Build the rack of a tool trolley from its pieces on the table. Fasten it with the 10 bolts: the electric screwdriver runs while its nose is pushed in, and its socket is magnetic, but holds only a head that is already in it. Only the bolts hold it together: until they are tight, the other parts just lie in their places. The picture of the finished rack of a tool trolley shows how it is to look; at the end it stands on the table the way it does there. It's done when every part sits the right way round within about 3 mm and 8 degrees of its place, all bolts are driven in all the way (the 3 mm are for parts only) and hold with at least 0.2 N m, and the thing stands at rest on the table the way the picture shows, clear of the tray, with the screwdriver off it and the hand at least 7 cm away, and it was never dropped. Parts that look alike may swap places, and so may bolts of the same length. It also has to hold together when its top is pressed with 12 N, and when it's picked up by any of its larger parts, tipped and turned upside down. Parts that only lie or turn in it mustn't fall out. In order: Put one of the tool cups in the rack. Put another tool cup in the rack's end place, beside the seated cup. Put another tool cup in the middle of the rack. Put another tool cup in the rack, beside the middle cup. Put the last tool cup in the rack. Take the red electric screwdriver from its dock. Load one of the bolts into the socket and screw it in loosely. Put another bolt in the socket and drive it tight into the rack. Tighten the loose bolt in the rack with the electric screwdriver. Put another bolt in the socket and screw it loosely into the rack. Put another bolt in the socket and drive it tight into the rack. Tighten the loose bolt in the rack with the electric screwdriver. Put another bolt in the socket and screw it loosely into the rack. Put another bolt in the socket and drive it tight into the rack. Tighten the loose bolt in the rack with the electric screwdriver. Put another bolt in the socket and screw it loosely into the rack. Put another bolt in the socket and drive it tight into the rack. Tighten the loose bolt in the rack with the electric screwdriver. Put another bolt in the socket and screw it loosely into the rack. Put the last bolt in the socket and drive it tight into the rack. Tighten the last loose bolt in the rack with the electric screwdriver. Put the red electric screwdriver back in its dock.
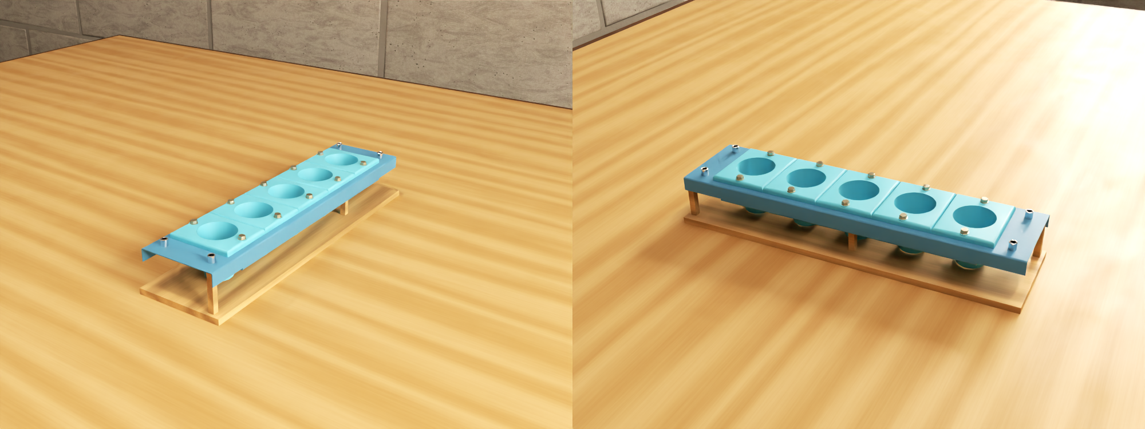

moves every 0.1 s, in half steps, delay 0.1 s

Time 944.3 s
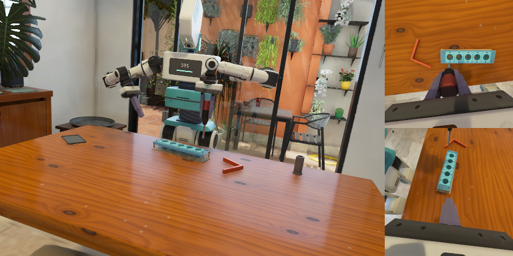C514 R432584634545587479460499408000e368546717 L523569608501600499406501533034e595514614

R419444516518496536500e492468442 L601494476
R423444513518496536500e491456444 L601490476e569494574
R426446517518494536540e487438454 L602492478
R427442514515496533540e489422468 L599488476
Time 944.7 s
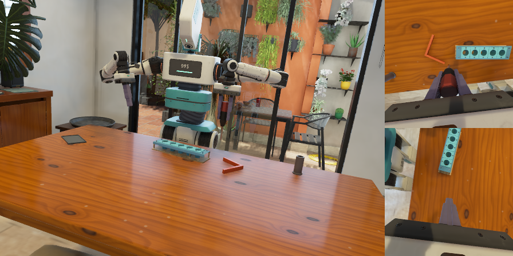C514 R413571638520598492463499407000e366537706 L546568603501600499406501533034e612515630

R435450514514498529540e493432475 L600490480
R453464509510498522540e497448482 L600490478
R470478504508498514540 L600492478
R486490502504498507540 L600490478
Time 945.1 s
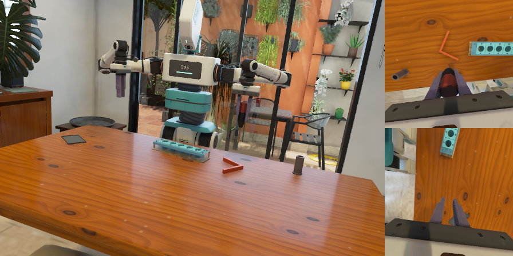C514 R400561641500600501464501407036e364522701 L568566598501600499406501533034e622515645

R496498501501500502522e500492500 L600490478
L600490478
R498500501500500500500 L600490478
L599490476
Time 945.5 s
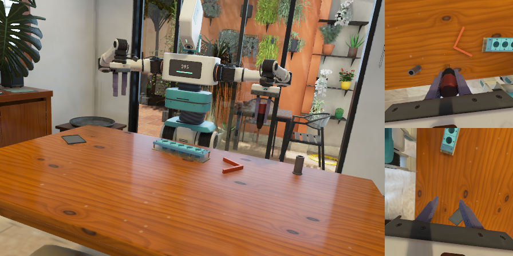C514 R399560641499600502465501406066e364520700 L590565593501600500406501533034e626514656

R500500500 L599490476
L599492476
L600490478
L600490478
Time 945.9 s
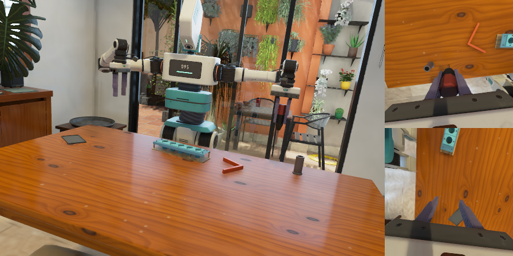C514 R399560641499600502465501406066e364520700 L612563588501600499406501533034e627513660

L600490478
L592496479
L578504480
L556518486
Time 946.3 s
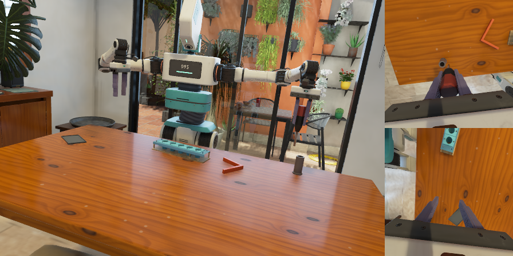C514 R399560641499600502465501406066e364520700 L633562584501600499406501533034e626513657

L533530491
L515536494
L505538496
L500538500
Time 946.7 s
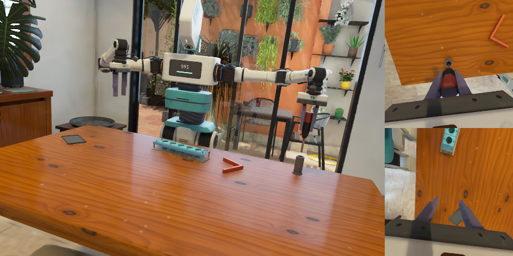C514 R399560641499600502465501406066e364520700 L640569582501600499406502533034e626513655

L499538502
L498540501
L498542501
L498546501
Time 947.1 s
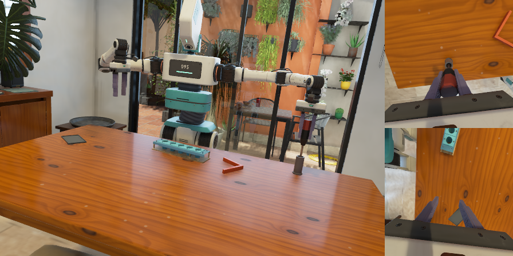C514 R399560641499600502465501406066e364520700 L640579582502600499406502533034e626513656

L498546501
L499540498
L500532500
L500522500
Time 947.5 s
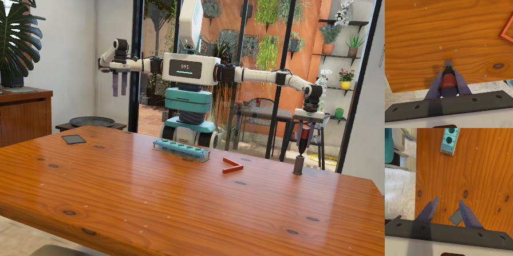C514 R399560641499600502465501406066e364520700 L640589582501600499406502533034e626513655

L498514501
L498510501
L500508500
L502506499
